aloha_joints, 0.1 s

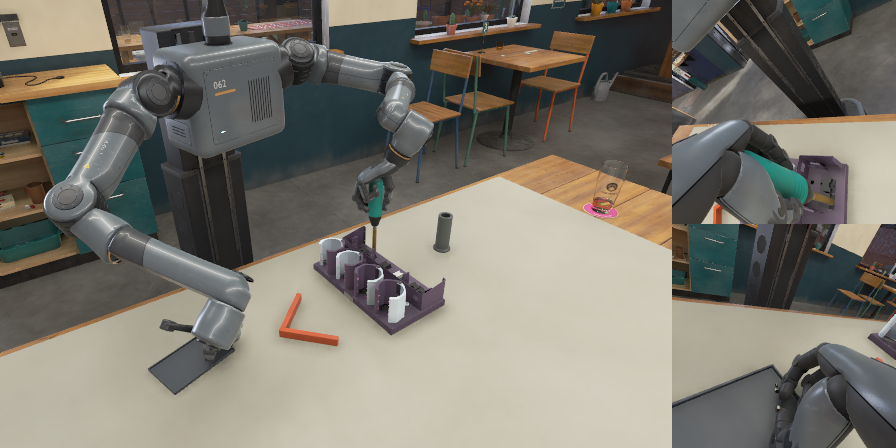R joints 21 59 -40 88 97 -97 -97, 375 -343 2, -26 -14 -95, -56 83 3, 2, tips 18 33 107, 25 60 109, 6 44 75, -13 41 66. L joints 51 62 -54 115 108 -88 -91, 438 140 173, 13 -1 -99, 86 50 11, 28, tips 17 -26 123, 26 -70 125, 6 -70 124, -14 -43 56. Torso joints 682. Base. Camera 1042 -695 731, -57 64 -51, 75 66 -1
[0.898, 1.081, -0.947, 2.015, 1.884, -1.532, -1.594, 0.29, 0.017, -0.026, 0.123, 0.026, -0.070, 0.125, 0.006, -0.070, 0.124, -0.014, -0.043, 0.056, 0.364, 1.028, -0.700, 1.544, 1.687, -1.688, -1.692, 0.02, 0.018, 0.033, 0.107, 0.025, 0.060, 0.109, 0.006, 0.044, 0.075, -0.013, 0.041, 0.066, 0.682, 0.000, 0.000, 0.000]

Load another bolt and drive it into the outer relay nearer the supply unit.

[0.900, 1.081, -0.946, 2.015, 1.884, -1.533, -1.592, 0.13, 0.020, -0.052, 0.115, 0.027, -0.057, 0.122, 0.005, -0.057, 0.119, -0.013, -0.042, 0.057, 0.366, 1.022, -0.705, 1.533, 1.682, -1.686, -1.699, 0.03, 0.018, 0.033, 0.108, 0.025, 0.060, 0.109, 0.006, 0.044, 0.075, -0.013, 0.041, 0.066, 0.682, 0.000, 0.000, 0.001]
